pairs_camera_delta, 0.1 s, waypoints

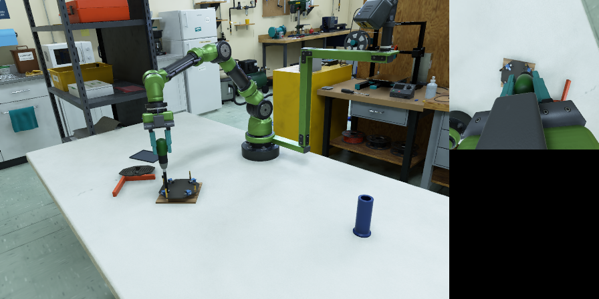R -204 1 1052, 9 98 18, -97 13 -23, 36. Camera 590, -6 -92 -38

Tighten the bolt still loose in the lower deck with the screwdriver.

position x=+0 y=+2 z=+2 rotation rx=-0.1 ry=+0.8 rz=+0.3 grip=-36
